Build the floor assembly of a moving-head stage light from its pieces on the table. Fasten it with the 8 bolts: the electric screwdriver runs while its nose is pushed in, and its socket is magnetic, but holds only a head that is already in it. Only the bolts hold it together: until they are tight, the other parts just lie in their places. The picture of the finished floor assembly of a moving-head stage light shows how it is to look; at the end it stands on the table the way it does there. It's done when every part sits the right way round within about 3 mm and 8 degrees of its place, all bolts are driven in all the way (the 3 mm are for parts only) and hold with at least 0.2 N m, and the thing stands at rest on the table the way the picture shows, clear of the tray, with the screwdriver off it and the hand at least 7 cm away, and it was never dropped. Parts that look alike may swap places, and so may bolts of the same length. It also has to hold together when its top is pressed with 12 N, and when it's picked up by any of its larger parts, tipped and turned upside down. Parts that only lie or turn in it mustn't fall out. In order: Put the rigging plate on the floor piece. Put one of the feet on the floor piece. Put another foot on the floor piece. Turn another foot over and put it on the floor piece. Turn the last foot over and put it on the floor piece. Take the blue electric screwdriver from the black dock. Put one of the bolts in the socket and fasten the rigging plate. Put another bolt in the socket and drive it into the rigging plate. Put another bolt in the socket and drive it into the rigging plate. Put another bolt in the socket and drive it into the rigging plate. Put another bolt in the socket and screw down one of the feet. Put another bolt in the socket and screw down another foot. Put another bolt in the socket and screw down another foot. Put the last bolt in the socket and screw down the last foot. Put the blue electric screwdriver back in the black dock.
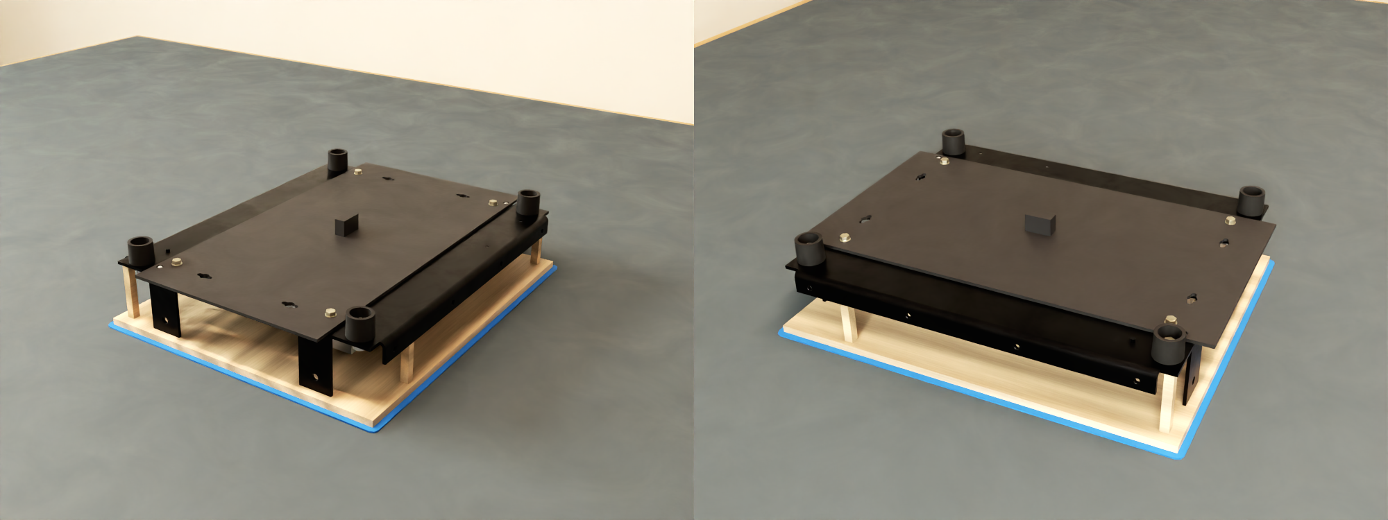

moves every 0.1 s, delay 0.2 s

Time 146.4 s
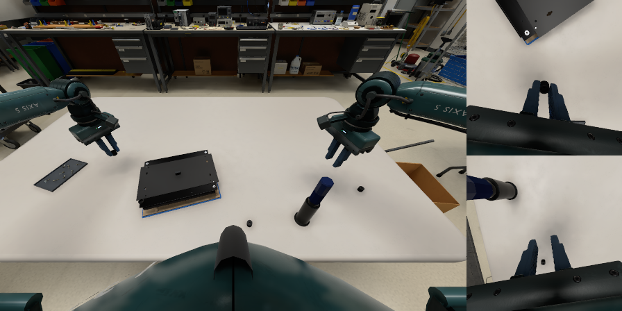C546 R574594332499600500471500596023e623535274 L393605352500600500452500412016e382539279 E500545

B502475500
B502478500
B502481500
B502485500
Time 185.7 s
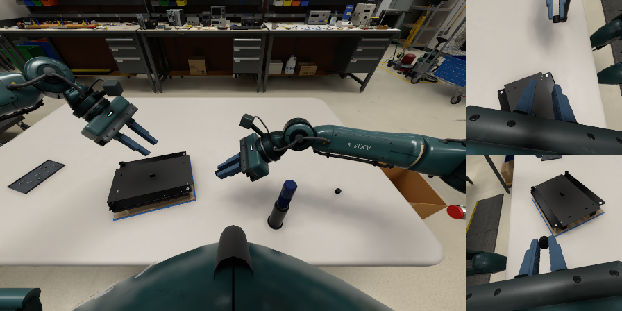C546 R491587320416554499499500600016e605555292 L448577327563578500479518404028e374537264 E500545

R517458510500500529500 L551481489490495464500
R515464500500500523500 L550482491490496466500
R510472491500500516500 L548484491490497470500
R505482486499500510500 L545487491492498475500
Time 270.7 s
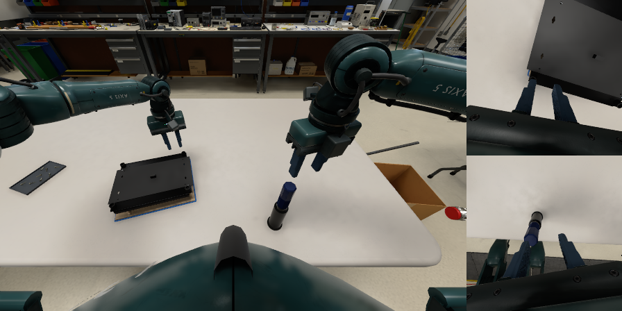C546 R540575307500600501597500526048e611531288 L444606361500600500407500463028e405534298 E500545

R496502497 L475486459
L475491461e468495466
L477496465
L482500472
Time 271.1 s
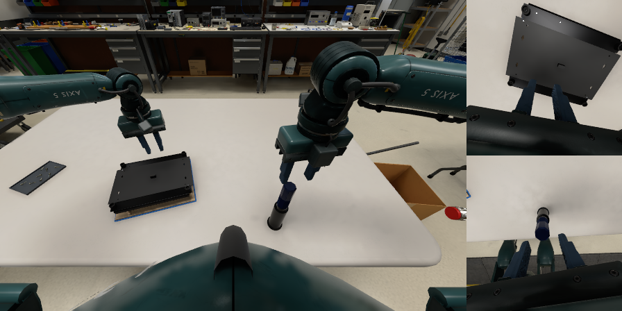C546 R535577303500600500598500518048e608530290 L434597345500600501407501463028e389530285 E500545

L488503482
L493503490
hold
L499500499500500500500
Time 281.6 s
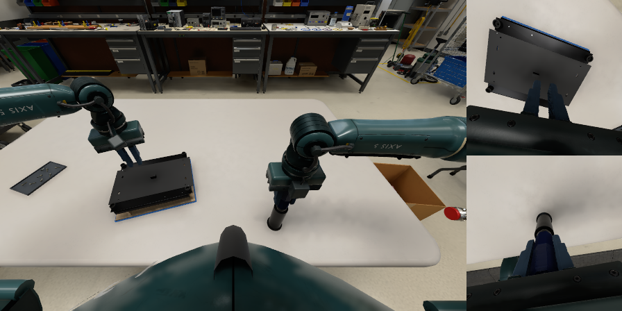C546 R534602303500600500600500504029e608543292 L425597332500600500408500460010e379530273 E500545

R500478500e501486499 L495513520500472500500
R500473500 L495515521500469500500e510503513
R500468500 L496517521500468500500
R500466500 L496517521501469500500
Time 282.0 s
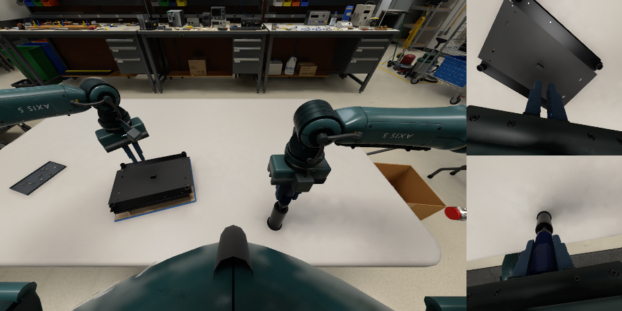C546 R534594303500600500600500504029e608539291 L423601339500600500427500431010e382531277 E500545

R500465500 L496518518501473500500
R501466501 L496515514500480500500
R505468504 L498511509500488500500
R510472507 L499507505501494500500
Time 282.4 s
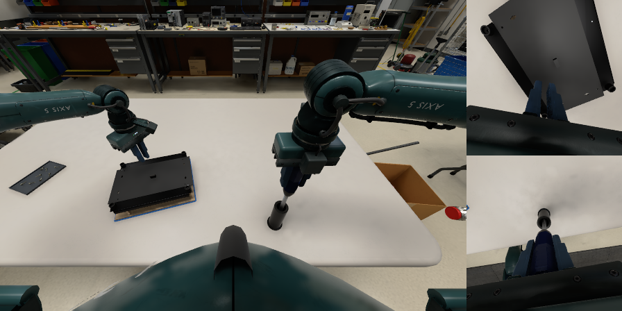C546 R535580303500600500600500504029e608532291 L421608347500600500463500407010e386533283 E500545

R519477513 L500504503
R526483519
R533490524 L500500500500500500500
R538495526
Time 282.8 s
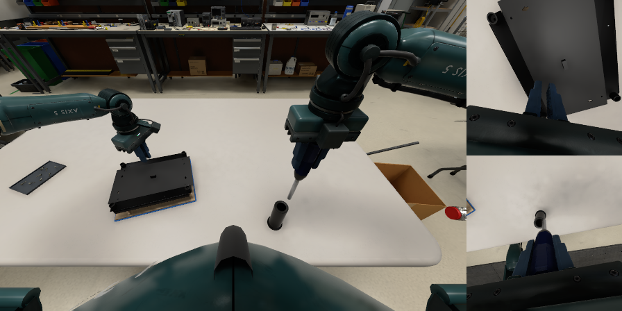C546 R540569308500600500600500504029e610528288 L421611349500600501471501404010e388535285 E500545

R539499526e517504482
R539502527
R539504528
R537507526
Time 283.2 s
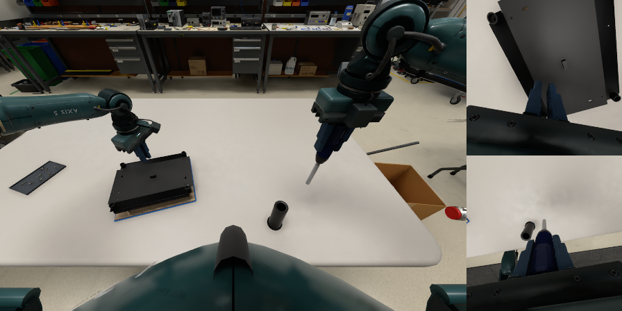C546 R556567319500600500600500504029e617530281 L421611349500600501471501404010e388535285 E500545

R532509523
R527510519501500500500
R519509513
R511507508
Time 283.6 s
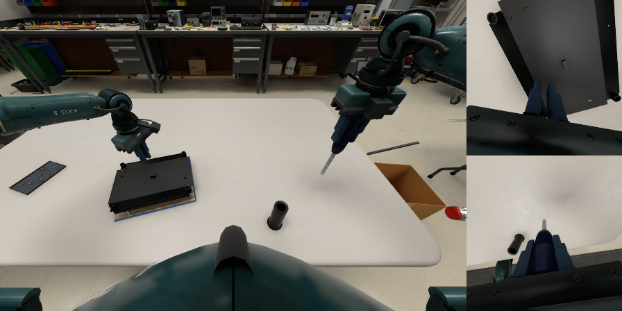C546 R571571330500600500600500504029e621532277 L421611349500600501471501404010e388535285 E500545

R504503504
R501501501
hold
hold
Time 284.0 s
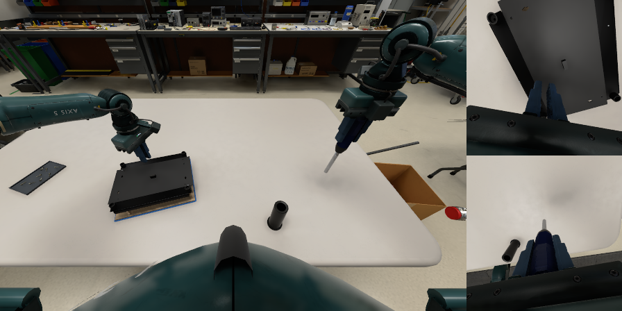C546 R575573333500600500600500504029e622534276 L421611349500600501471501404010e388535285 E500545

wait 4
B500501500
B500504500
B500507500
B500510500
B500512500
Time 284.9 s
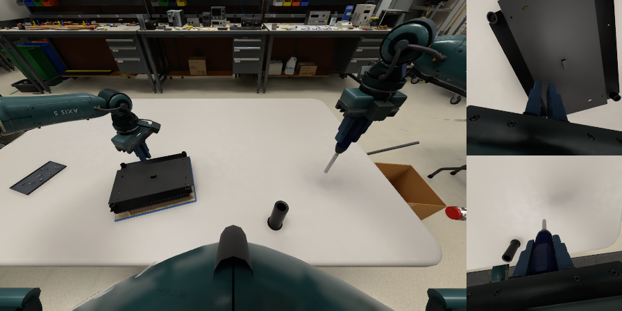C546 R575574333500600500600500504029e622534276 L421611349500600501471501404010e388535285 E500545

B500515500
B500518500
B500521500
B500524500
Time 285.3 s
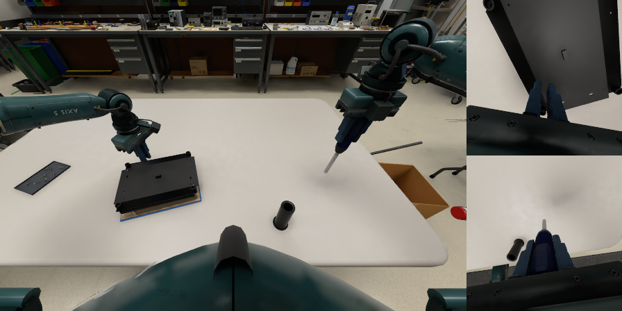C546 R575574333500600500600500504029e622534276 L421611349500600501471501404010e388535285 E500545

B500526500
B500527501
B500529501
B500532500
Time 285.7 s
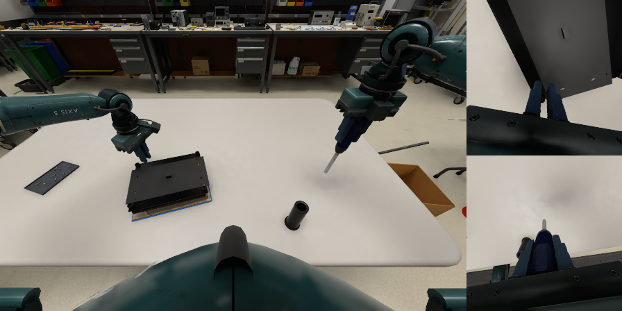C546 R575574333500600500600500504029e622534276 L421611349500600501471501404010e388535285 E500545

B500534500
B500535500
B500536500
B500537500
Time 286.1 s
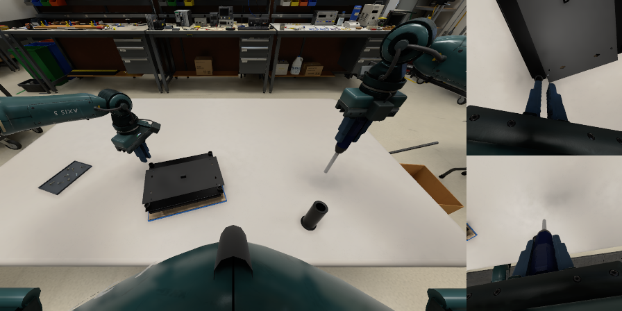C546 R575573333500600500600500504029e622534276 L421611349500600501471501404010e388535285 E500545

B500538500
B500539500
B500539501
B500540501
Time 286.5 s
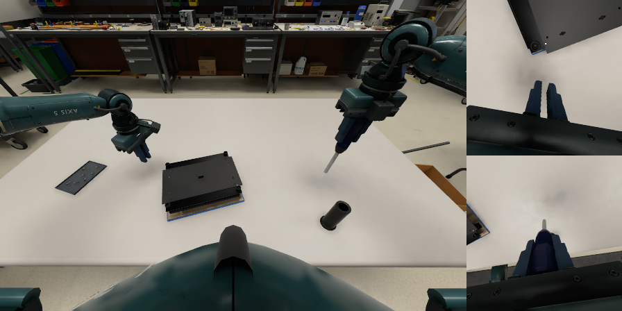C546 R575574333500600500600500504029e622534276 L421611349500600501471501404010e388535285 E500545

B500541500
B500541500
B500540500
B500539500
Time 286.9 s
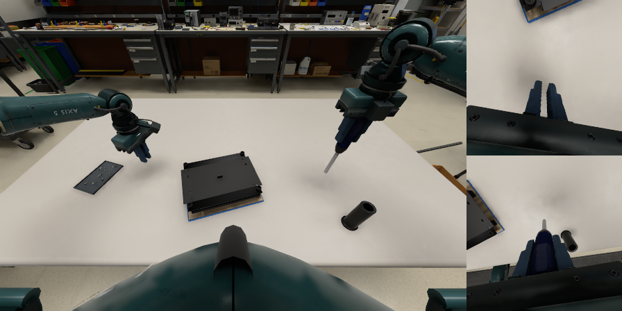C546 R575574333500600500600500504029e622534276 L421611349500600501471501404010e388535285 E500545

B500538500
B500537501
B500536501
B500535500
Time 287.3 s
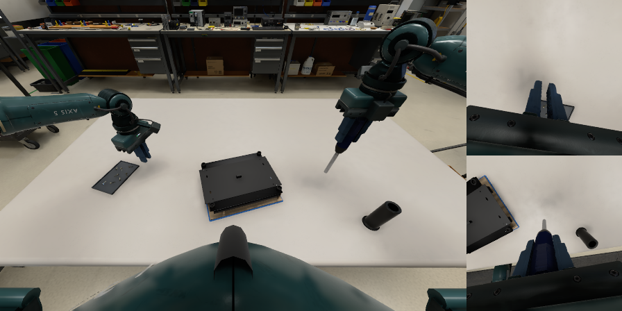C546 R575573333500600500600500504029e622534276 L421611349500600501471501404010e388535285 E500545

B500534500
B500532500
B500530500
B500528500
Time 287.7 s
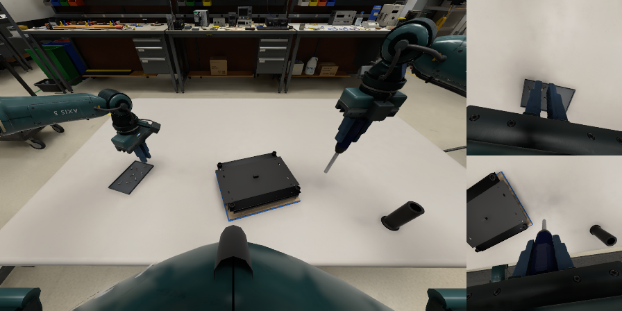C546 R575573333500600500600500504029e622534276 L421611349500600501471501404010e388535285 E500545

B500526500
B500523500
B500520500
B500518500
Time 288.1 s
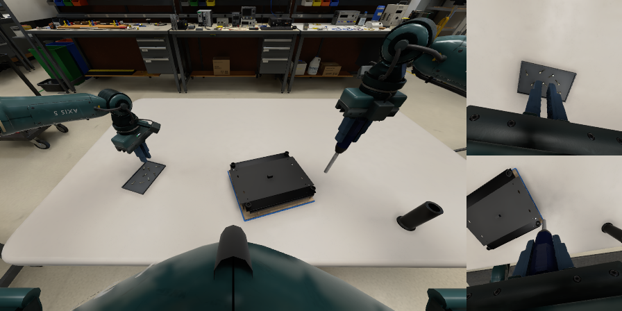C546 R575573333500600500600500504029e622534276 L421611349500600501471501404010e388535285 E500545

B500515500
B500513501
B500510501
B500507500
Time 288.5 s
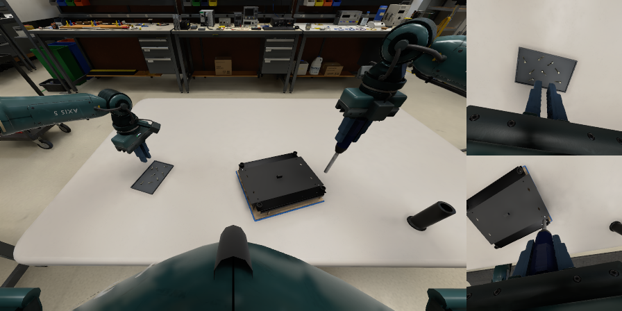C546 R575573333500600500600500504029e622534276 L421611349500600501471501404010e388535285 E500545

B500504499
hold
hold
hold
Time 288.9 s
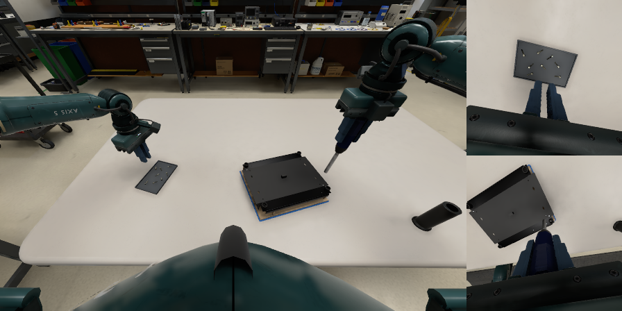C546 R575573333500600500600500504029e622534276 L421611349500600501471501404010e388535285 E500545

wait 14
R498498500 L499501500
R494496500 L497502501
R487493501500499500500 L494505503
R478491502 L491508505
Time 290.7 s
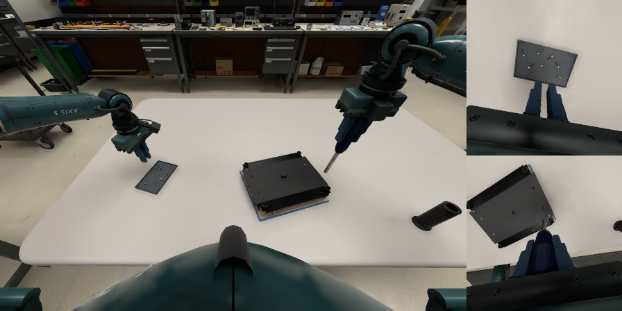C546 R575573333500600500600500504029e622534276 L421611349500600501471501404010e388535285 E500545

R469489503500498500500 L489511506
R461489503500497500500 L488512506
R456490503 L489512505
R454492504500498500500 L492509504
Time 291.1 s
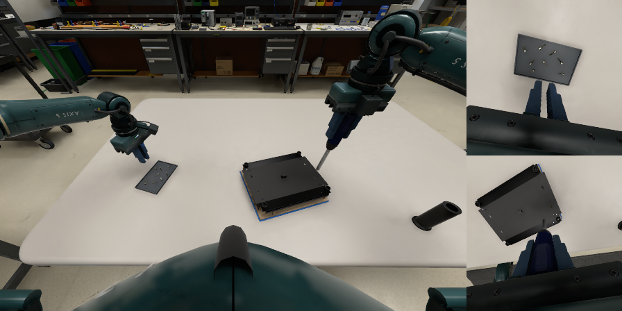C546 R566570333500600500600500506029e617532281 L417614351500600501471501404010e388537285 E500545

R454494504500497500500 L495505502
R454496503500497500500 L498502501
R453497504500498500500e468492521
R453497504500498500500
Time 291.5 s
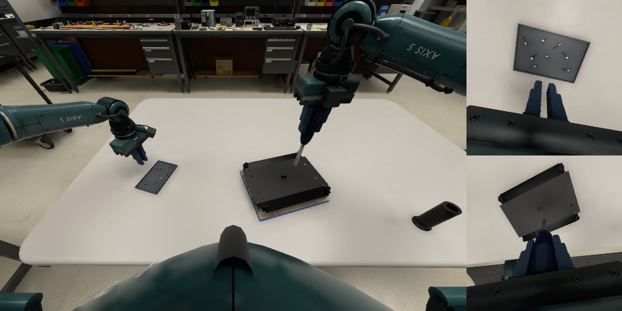C546 R547567335500600500600500510029e606530292 L414618353500600501471501404010e389539286 E500545

R453498504500497500500
R453499504501497501500
R454501505501498501500
R455504504500498500500
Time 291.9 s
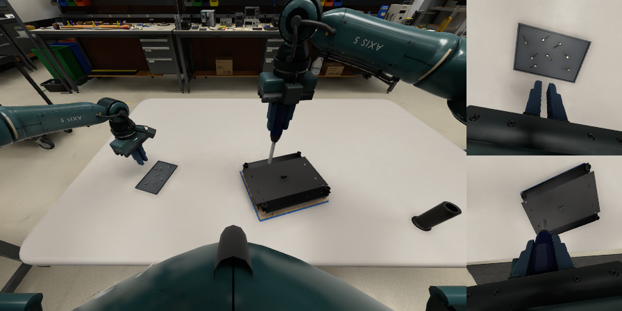C546 R527566336500600499599500513029e590527301 L414619353500600501471501404010e389539286 E500545

R457506503500498500500
R462508502
R470508502501499500500
R481506502
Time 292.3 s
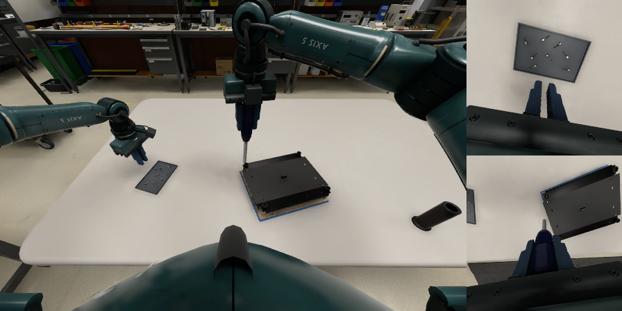C546 R507568338500600500599500517029e573527306 L414619353500600501471501404010e389539286 E500545

R489504502
hold
hold
hold
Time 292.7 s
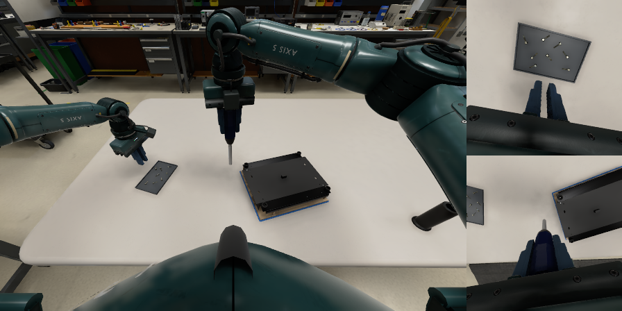C546 R498571339500600500598500517029e565528308 L414619353500600501471501404010e389539286 E500545

hold
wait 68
L501500499499502500500
L503501498499506500500
L507503497500511500500
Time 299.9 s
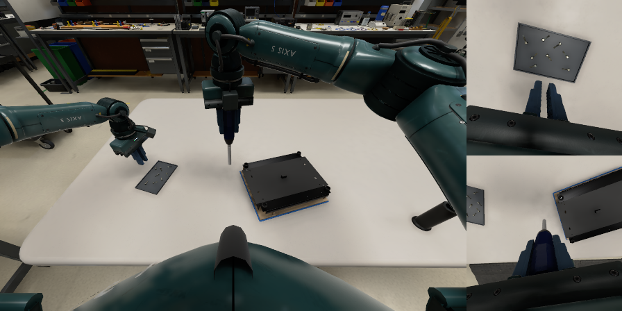C546 R498571339500600500598500517029e565528308 L414619353500600501471501404010e389539286 E500545

L512507496500519500500
L516510494500526501500
L519514493500532501500
L520516492500534500500
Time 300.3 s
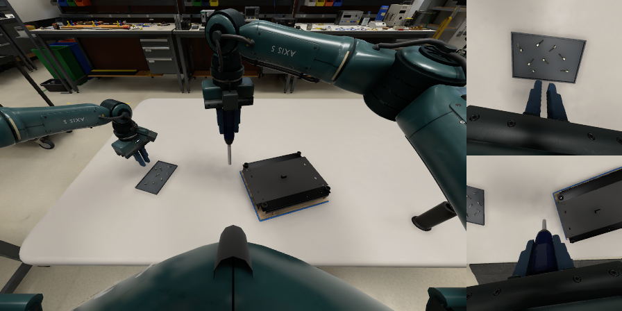C546 R498571339500600500598500517029e565528308 L417620352500600500455500411010e389540287 E500545

L517516493500530499500
L513514494500523500500
L509510496500515500500
L505506497500508500500
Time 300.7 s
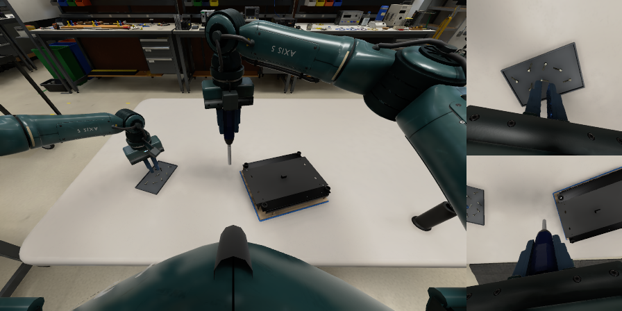C546 R498571339500600500598500517029e565528308 L425627349500600500420500441010e391543288 E500545

L502503499
hold
hold
hold
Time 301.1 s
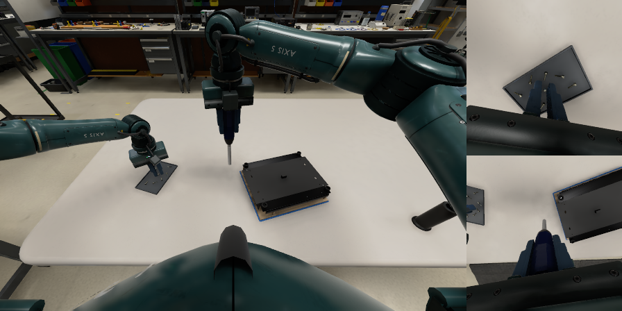C546 R498571339500600500598500517029e565528308 L427630348500600500411500453010e392544289 E500545

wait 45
L500501500
L501503500
L501505499
L500505499500499500500e501499501
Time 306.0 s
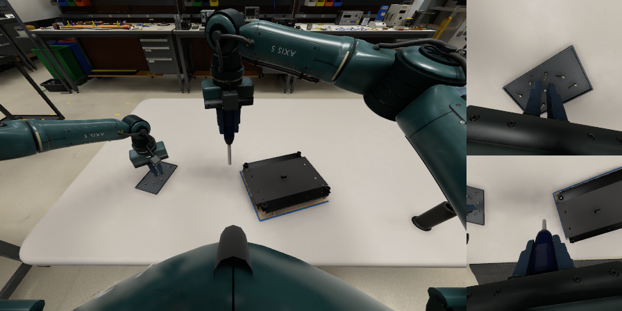C546 R498571339500600500598500517029e565528308 L427630348500600500412500453010e392544289 E500545

L500505499
L500504500
L500505500
L500505499500499500500
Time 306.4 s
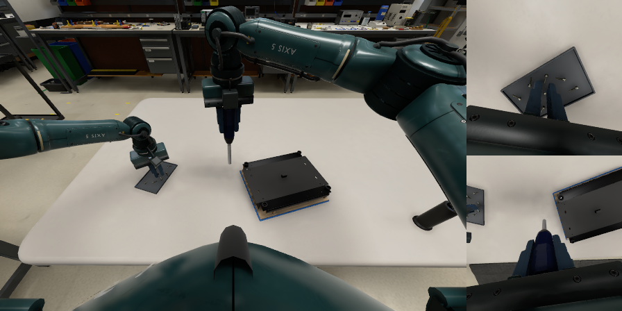C546 R498570339500600500598500517029e564527308 L428631348500600500412500452010e392543289 E500545

L501505499
L500505500
L500505500
L500505500
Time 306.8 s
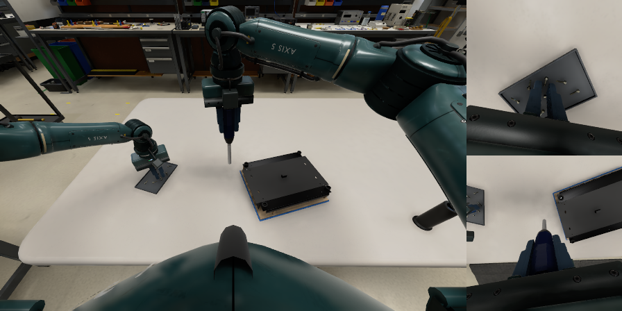C546 R498570339500600500598500517029e564527308 L428634348500600500412500452010e393545290 E500545

L500505500
L500504500
L500500500
hold
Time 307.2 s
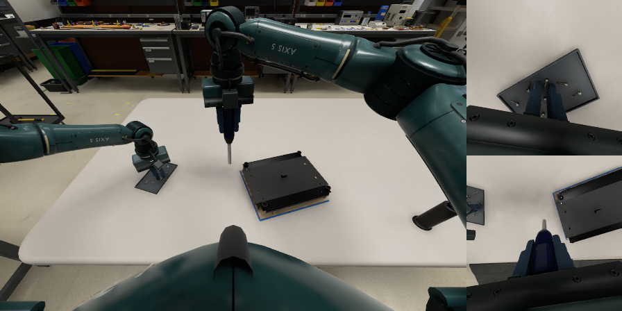C546 R498570339500600500598500517029e564527308 L428635348500600500412500452010e393546290 E500545

hold
hold
hold
hold
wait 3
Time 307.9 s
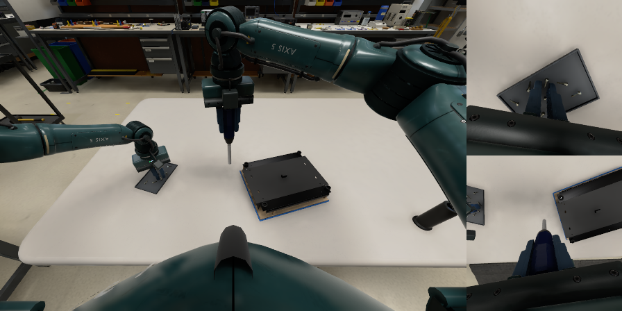C546 R498570339500600500598500517029e564527308 L428635348500600500412500452010e393546290 E500545

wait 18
L500500500500500500497
hold
L500500500500500500497
hold
hold
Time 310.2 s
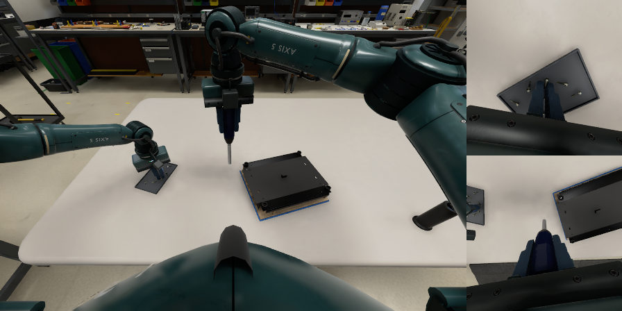C546 R498570339500600500598500517029e564527308 L428635348500600500412500452002e393545290 E500545

L500498500
L500494500
L500488500500500499509
L500483500
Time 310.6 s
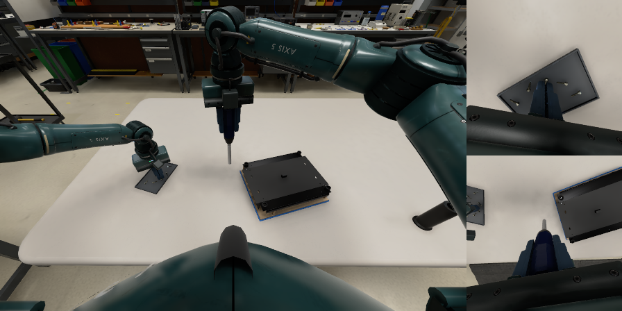C546 R498570339500600500598500517029e564527308 L428634348500600500412500452002e393545290 E500545

L500485500500500500500
hold
L500499500
hold
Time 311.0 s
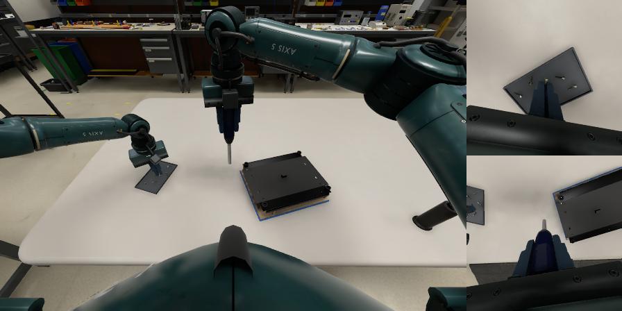C546 R498570339500600500598500517029e564527308 L428629348500600500412500452002e392543289 E500545

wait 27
R497499500 L502498499500498497500
R493499500 L505496499499496494500
R486500499 L511493498497493488500
R480501499 L518490497495489482500
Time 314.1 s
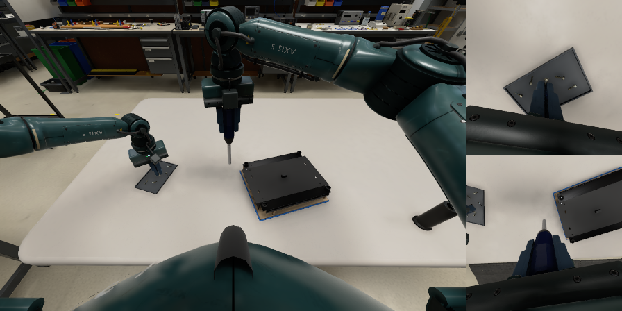C546 R497570339500600500598500517029e564527308 L428628348502600500413501451002e391543288 E500545

R476504500 L525488495493486476500
R476505500 L531488495490484472500
R480505500 L534489494487483471500
R486504500 L535490494485484471500
